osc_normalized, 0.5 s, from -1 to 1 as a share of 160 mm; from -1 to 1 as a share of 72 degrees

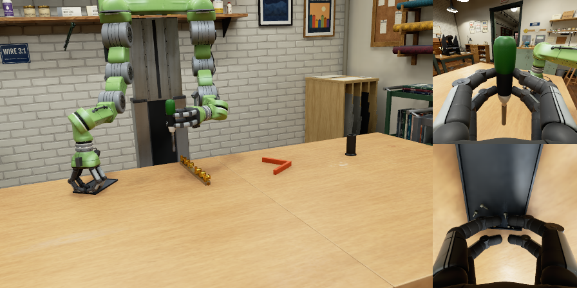R 517 -410 768, 5 -3 -100, 52 85 0, 8, tips 18 -12 131, 18 12 130, -18 12 131, -18 -12 131. L 546 -94 996, 46 -89 1, -89 -46 -1, 21, tips 19 18 145, 18 -19 145, -18 -19 145, -18 18 145. Base. Camera 1858 -417 1242, -91 34 -25, 36 93 -5

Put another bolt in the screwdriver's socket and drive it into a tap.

[-0.004, 0.011, -0.065, 0.002, 0.003, -0.004, 0.92, 0.000, 0.014, -0.001, 0.000, -0.013, -0.004, 0.000, -0.025, 0.000, 0.000, 0.026, 0.000, -0.002, 0.002, 0.001, 0.000, 0.000, 0.000, 0.89, 0.000, 0.000, 0.000, 0.000, 0.000, 0.000, 0.000, 0.000, 0.000, 0.000, 0.000, 0.000, 0.000, 0.000, 0.000]
